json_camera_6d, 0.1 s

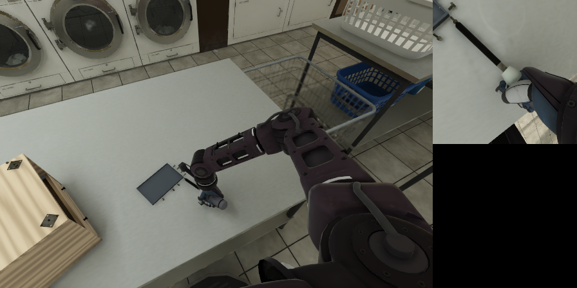R -42 219 689, -31 94 18, 61 5 79, 0, tips 30 53 86, 16 30 60, 5 28 60, -8 25 55, -18 24 55. Base. Head -26 51. Camera 696, 0 -62 -78
{"arm": {"position": [-0.042, 0.219, 0.689], "rotation": [-0.732, -0.351, 0.584, 0.608, 0.049, 0.792], "gripper": 0.000, "thumb": [0.030, 0.053, 0.086], "index": [0.016, 0.030, 0.060], "middle": [0.005, 0.028, 0.060], "ring": [-0.008, 0.025, 0.055], "little": [-0.018, 0.024, 0.055]}, "base": [0.000, 0.000, 0.000], "head": [-0.450, 0.897]}

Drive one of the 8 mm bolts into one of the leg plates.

{"arm": {"position": [-0.044, 0.218, 0.690], "rotation": [-0.732, -0.352, 0.583, 0.608, 0.048, 0.793], "gripper": 0.000, "thumb": [0.028, 0.056, 0.085], "index": [0.018, 0.039, 0.044], "middle": [0.005, 0.036, 0.048], "ring": [-0.009, 0.036, 0.047], "little": [-0.018, 0.034, 0.038]}, "base": [0.000, 0.000, 0.000], "head": [-0.448, 0.897]}
